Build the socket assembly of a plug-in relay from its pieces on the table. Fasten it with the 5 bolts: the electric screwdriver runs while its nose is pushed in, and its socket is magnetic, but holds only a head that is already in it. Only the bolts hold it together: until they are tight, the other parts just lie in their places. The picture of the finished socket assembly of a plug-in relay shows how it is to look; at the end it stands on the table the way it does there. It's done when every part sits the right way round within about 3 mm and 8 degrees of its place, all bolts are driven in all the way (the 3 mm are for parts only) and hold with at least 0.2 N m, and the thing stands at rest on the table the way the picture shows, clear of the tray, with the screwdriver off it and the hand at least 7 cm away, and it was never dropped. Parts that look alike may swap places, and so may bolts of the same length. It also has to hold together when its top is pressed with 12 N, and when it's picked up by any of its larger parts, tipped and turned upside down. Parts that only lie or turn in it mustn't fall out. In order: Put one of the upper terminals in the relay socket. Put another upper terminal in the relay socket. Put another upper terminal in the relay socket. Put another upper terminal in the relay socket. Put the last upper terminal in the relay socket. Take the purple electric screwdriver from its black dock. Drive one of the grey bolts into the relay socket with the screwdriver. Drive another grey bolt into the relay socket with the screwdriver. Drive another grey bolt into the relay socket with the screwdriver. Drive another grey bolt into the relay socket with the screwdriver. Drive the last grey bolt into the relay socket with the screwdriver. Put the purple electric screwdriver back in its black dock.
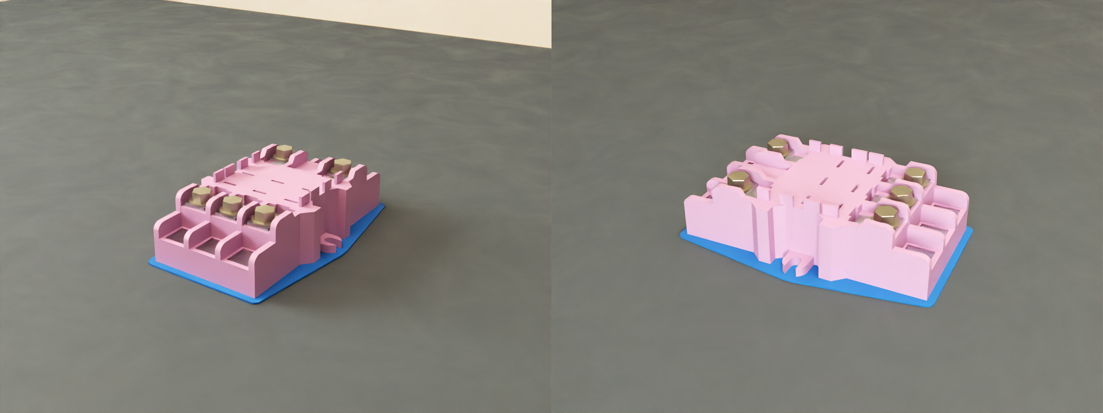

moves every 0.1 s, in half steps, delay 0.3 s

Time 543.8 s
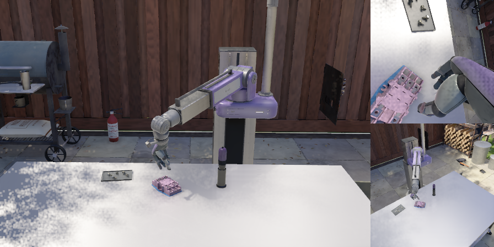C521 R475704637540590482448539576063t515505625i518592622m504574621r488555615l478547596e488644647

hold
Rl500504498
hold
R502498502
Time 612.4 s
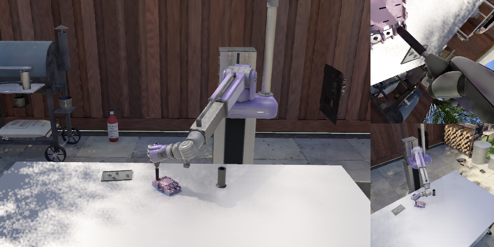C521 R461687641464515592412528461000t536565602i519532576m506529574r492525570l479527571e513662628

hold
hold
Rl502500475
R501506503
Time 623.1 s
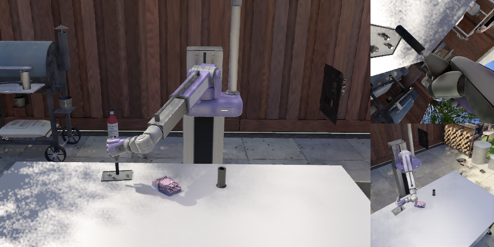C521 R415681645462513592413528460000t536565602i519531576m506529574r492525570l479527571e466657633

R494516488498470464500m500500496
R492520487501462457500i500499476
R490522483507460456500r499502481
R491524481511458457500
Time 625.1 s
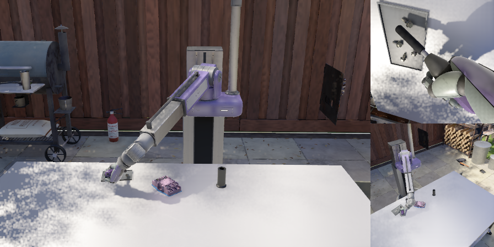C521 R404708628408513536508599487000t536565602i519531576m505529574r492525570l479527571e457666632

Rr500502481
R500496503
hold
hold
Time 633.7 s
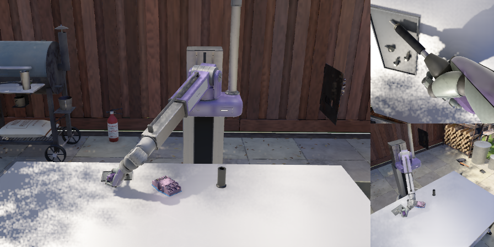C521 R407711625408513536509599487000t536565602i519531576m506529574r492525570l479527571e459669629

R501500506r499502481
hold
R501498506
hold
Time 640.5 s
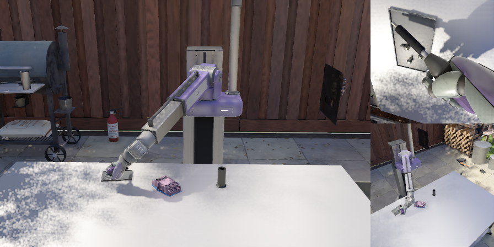C521 R406706632408513536509599487000t536565602i519531576m505529574r491525570l479527571e459665636

R560460479466508496500r500503481
R579452473456510496500
R591448472451512499500
R593446473449512503500r501503481
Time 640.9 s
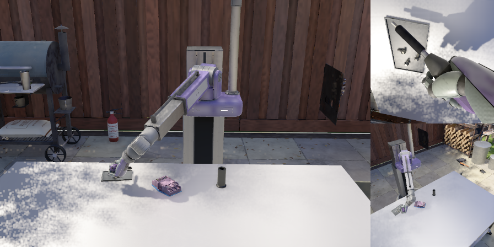C521 R411702630409518537510597477000t536565602i519531576m505529574r491525570l479527571e462661637

R596448473450512508500
R599448472449512513500m500499496
R604448469451512517500
R603450466453512521500
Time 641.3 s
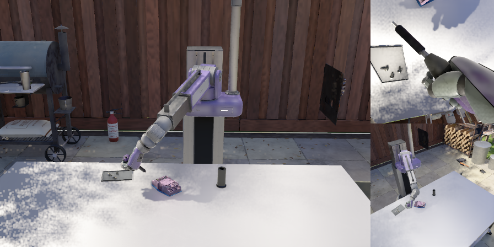C521 R429692625411529536506583445000t536565602i519531576m506529574r492525570l479527571e477650641

R599454465458512524500
R585464467464510523500
R565478475472508519500
R539500486482504514500r500502481
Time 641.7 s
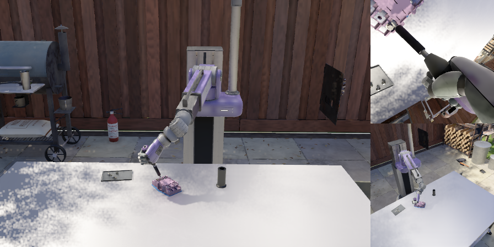C521 R450683617411530534490560421000t536565602i519531576m505529574r492525570l479527571e498644645

R520512497491502509500
R507514500
R500510503
hold
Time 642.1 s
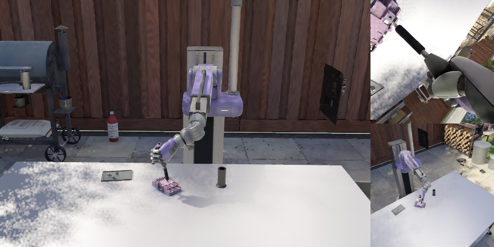C521 R462680613409523533479544412000t536565602i519531576m505529574r492525570l479527571e513647644

hold
R499496502
hold
hold
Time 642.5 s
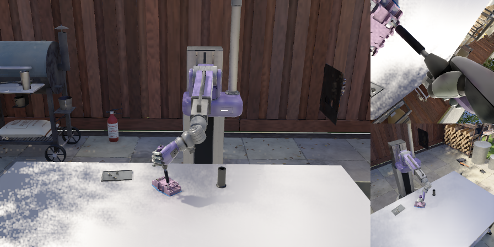C521 R462682613408523533479543412000t536565602i519531576m505529574r492525570l479527571e515650644

hold
hold
Rm501499495
Rr499502481
hold
hold
hold
Rm500500495
Rr500503481
hold
hold
hold
hold
Rr501503481
Rm500499495
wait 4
Rr500502481
hold
hold
hold
R499500502
R499504502
R500506503m499500496
R500506503
R502506501
R500504500
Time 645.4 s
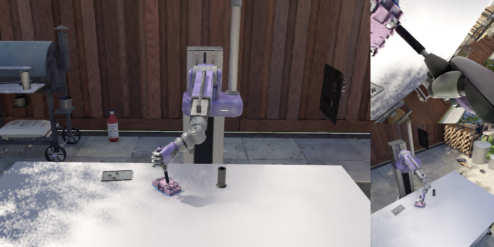C521 R462683613408523533479543412000t536565602i519531576m506529574r492525570l479527571e515651644

R497502500m501499496r500502481
R494502501
R496502499
R496500499
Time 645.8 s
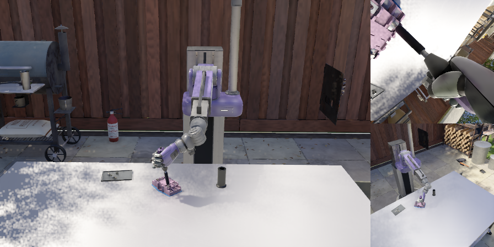C521 R462684613409523533479543412000t536565602i519531576m505529574r492525570l479527571e515652643

R496500499
R496500499
R496500499
R494500498m500500495
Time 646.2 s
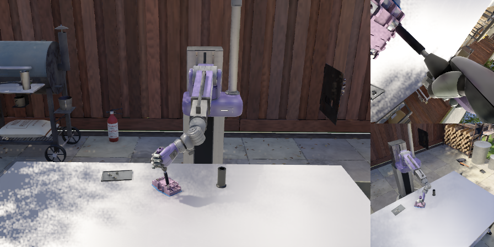C521 R461684612409524533480544412000t536565602i519531576m506529574r492525570l479527571e514652643

hold
hold
hold
R499498502l502500475
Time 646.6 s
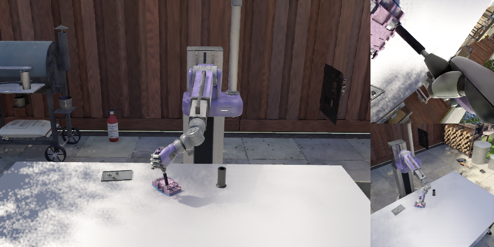C521 R461685612409524533479543412000t536565602i519531576m505529574r492525570l479527571e513652643

hold
hold
Rl503501475
hold
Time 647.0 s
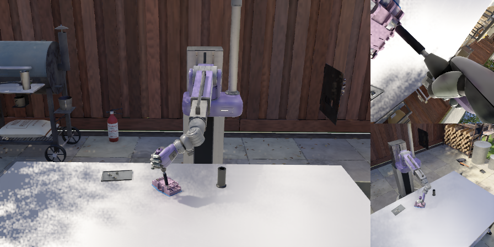C521 R461685612409523533479544412000t536565602i519531576m505529574r492525570l479527571e513653643

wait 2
R499498504497502500500
R507496507495502504500
R513496512491502509500
R518496516486502512500
R519496518485500514500l503501475
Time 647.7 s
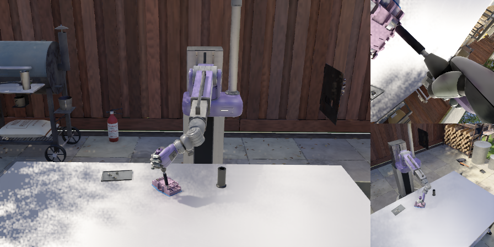C521 R461685612409523534479543412000t536565602i519531576m505529574r492525570l479527571e513653643

R519496518487500515500
R517496514489500512500m500499496
R510500510493500507500
hold
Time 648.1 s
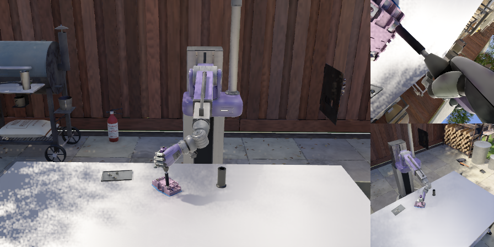C521 R464684615407518532475533409000t536565602i519531576m505529574r492525570l479527571e518656647

R499500502
R500500500
hold
Rt497509495
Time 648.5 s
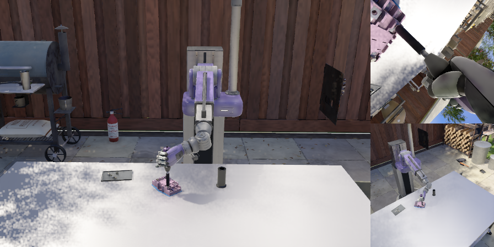C521 R466684616406514531473528408000t536565602i519531576m505529574r492525570l479527571e521659649

hold
Rm501499495
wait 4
R499500502
R499502502
R500504500
hold
R500502503m500500496
R500504503
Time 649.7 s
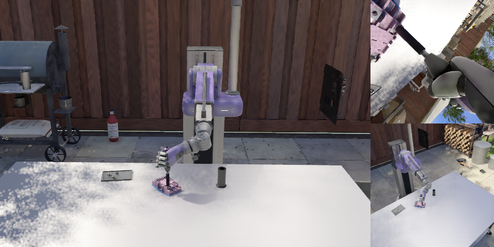C521 R466685616406515532473528408000t536565602i519531576m506529574r492525570l479527571e521659649

R499504504t498509494
hold
R498502503
R497504500
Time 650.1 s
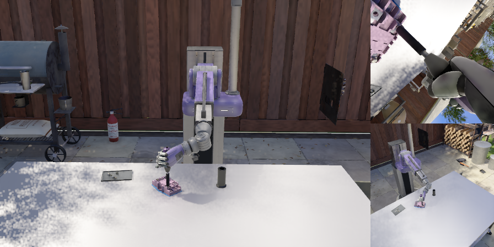C521 R466685616406515532473528408000t536565602i519531576m506529574r492525570l479527571e521660649

R496504499
hold
R498502499
R501504498m499499495
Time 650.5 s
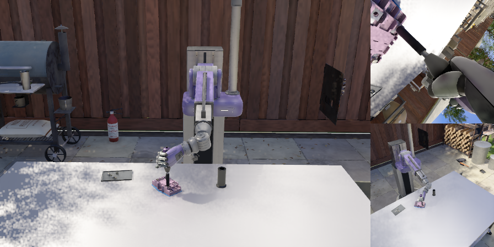C521 R466686617406515532473528408000t536565602i519531576m506529574r492525570l479527571e520660650

hold
R502504501
Rl504501475
R499504502
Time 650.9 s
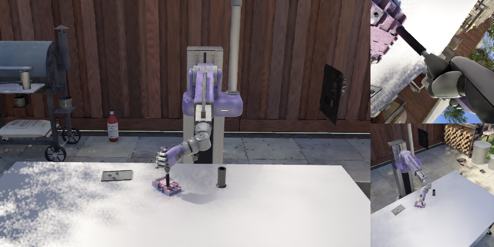C521 R466686616406515531474529408000t536565602i519531576m505529574r492525570l479527571e520660649

R499504502m501500495
hold
R499504502l504500476
hold
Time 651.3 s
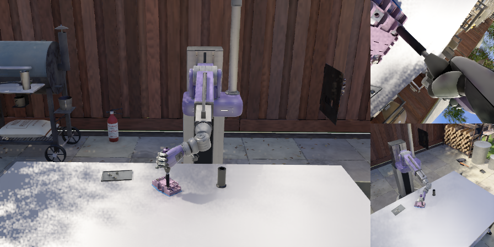C521 R466686616406515531474528408000t536565602i519531576m505529574r492525570l479527571e520660649

hold
R499504502
hold
R499504502m500499496r500503482
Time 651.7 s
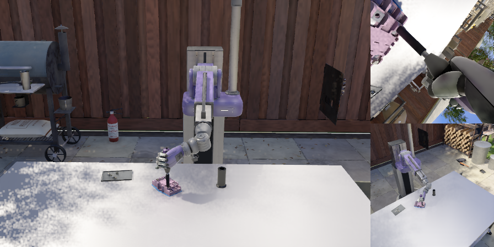C521 R466686616406515531474528408000t536565602i519531576m506529574r492525570l479527571e520660649

hold
R500504500l503500476
hold
R499504502
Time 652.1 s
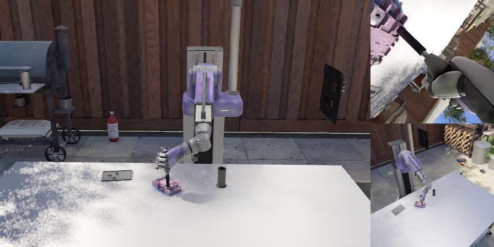C521 R466687616406516531474528408000t536565602i519531576m505529574r492525570l479527571e520660649

R499504502
hold
R499504502t497508494
R499506502502502501500
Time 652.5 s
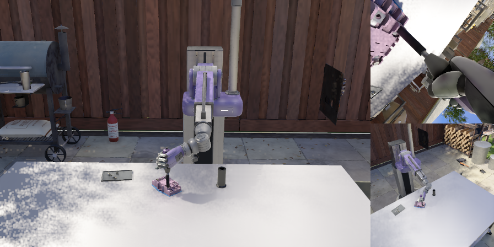C521 R466687616406515531474528408000t536565602i519531576m505529574r492525570l479527571e520661649

hold
R499504502m501500495
Rt498508496
R499504502
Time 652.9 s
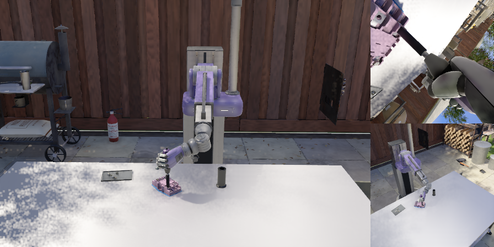C521 R466687616406515532474528408000t536566601i519531576m505529574r492526570l479527571e520661649

Rr500502481
Rt498508495
hold
R499506502
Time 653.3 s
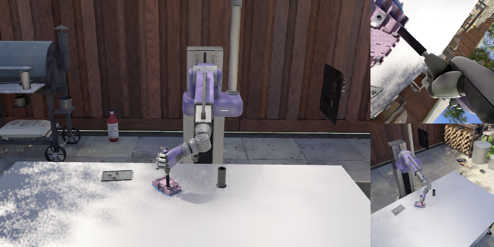C521 R466687616406516532473528408000t536565602i519531576m506529574r492525570l479527571e520661649

Ri501499476
hold
R500504500m500500495
Rr501503481
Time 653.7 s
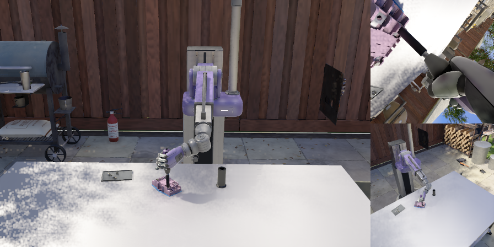C521 R466687617407516532473528408000t536565602i519531576m506529574r492525570l479527571e520661649

hold
hold
hold
Rm500499496
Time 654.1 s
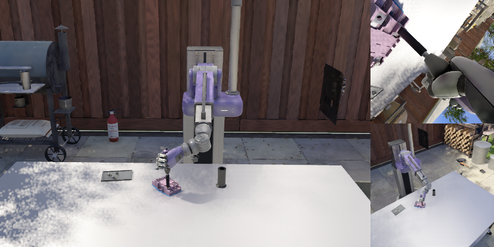C521 R466687616407516532473528408000t536565602i519531576m506529574r492525570l479527571e520661649

hold
Ri500499476
Rt497508495
hold
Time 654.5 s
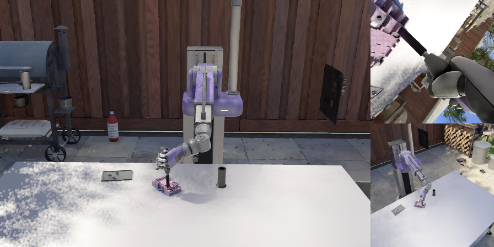C521 R466687616407516532473528408000t536565602i519531576m506529574r492526570l479527571e520661649

hold
R500500500r500502481
R503494500
R504492498
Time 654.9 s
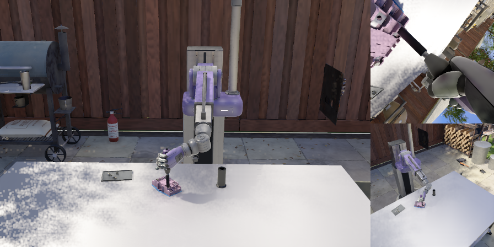C521 R466687616407516532473528408000t536565602i519531576m506529574r492526570l479527571e520661649

R504492498
R503490500
R502486501m500500495
R500484500
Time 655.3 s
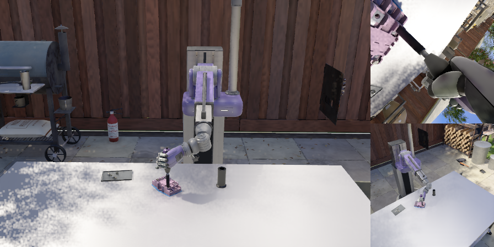C521 R466686616406515532473529408000t536565602i519531576m506529574r492525570l479527571e521660649

R500484500
R500482500l504500476
R501480498
R502480497t498508495
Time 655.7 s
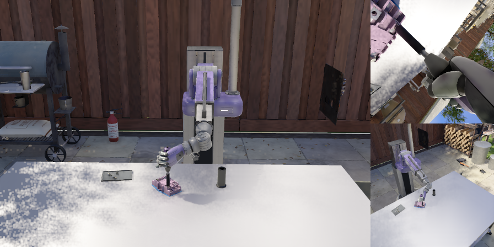C521 R466684616406514532473529408000t536565602i519531576m505529574r492525570l479527571e521659649

R504484498l504499477
R503490500
hold
hold
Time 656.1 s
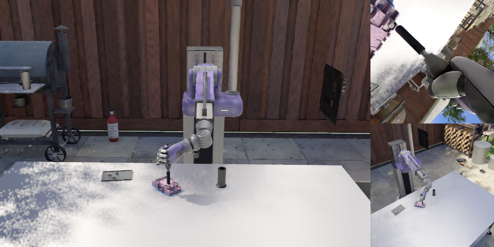C521 R467681615406514532473529408000t536565602i519531576m505529574r492525570l479527571e522656648

Rl503500477
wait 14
Rl504500478
Rm500499496
hold
hold
hold
hold
hold
hold
hold
hold
hold
Rr499502481
Rm500500495l503500479
Rl504500479
Rr500502481l503500479
Rl504500479
Rl503500479
Rm501499495l504500479
Rl503500479
hold
hold
hold
hold
Rr501502481
Rt497508495m500500495
hold
Rl504500479
hold
hold
Rr500502481
hold
R499496502m499499495
R498492503
R495490504500500497500
R483492507506496492500
R465496507514492488500l503500480
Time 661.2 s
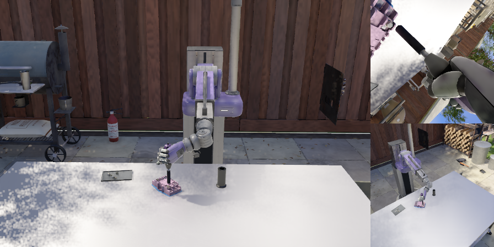C521 R467680615406514532473529408000t536565602i519531576m506529574r492525570l480527571e522656648

R442506512524488480500
R420516516533484474500m501500495
R407526520540480475500t498508495
R402532521544478477500
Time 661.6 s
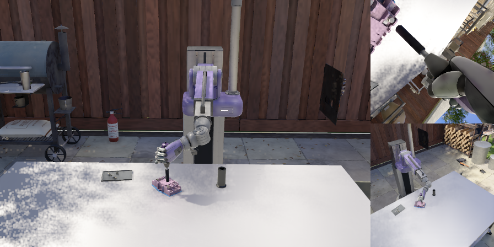C521 R464679616406516530476534409000t536565602i519531576m505529574r492525570l480527571e518653649

R403536522546480481500
R406534521549480486500
R406534518550480492500
R408534518551480497500
